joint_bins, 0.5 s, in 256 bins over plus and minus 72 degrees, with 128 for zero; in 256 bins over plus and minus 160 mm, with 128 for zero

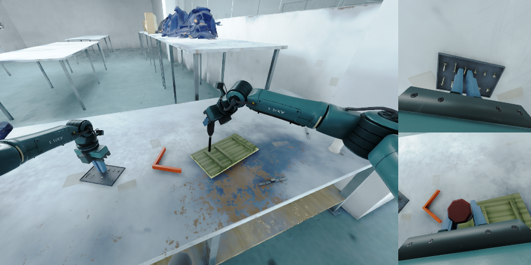R joints 89 34 -86 84 -108 56 26, 645 -106 961, 57 31 -76, 48 -88 0, 30. L joints 82 35 -103 45 -82 73 -7, 600 364 779, 0 0 -100, -29 -96 0, 9. Torso joints 334. Base. Camera 117 -9 1279, 82 -8 -57, -10 -99 0

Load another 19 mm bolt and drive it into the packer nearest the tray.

128 128 128 128 128 128 128 0 127 127 128 127 128 127 127 0 128 128 128 128
